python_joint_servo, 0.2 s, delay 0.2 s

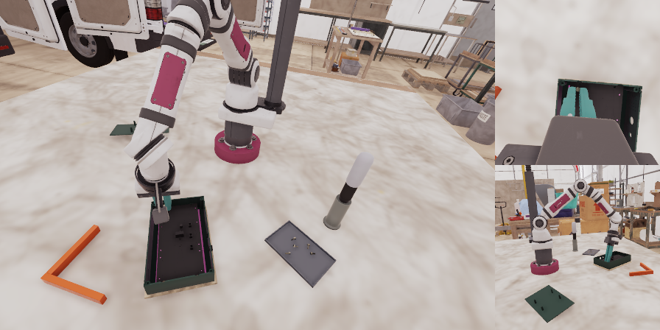R joints 6 46 94 -32 66 139, 369 -87 813, -28 -18 -94, -46 89 -3, 6. Camera 697 155 1258, -78 -12 -62, -23 97 10
arm.servo_j([0.099, 0.800, 1.644, -0.564, 1.150, 2.424])
arm.gripper.move(0.006)

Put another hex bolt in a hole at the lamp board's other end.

arm.servo_j([0.104, 0.796, 1.677, -0.560, 1.115, 2.439])
arm.gripper.move(0.000)
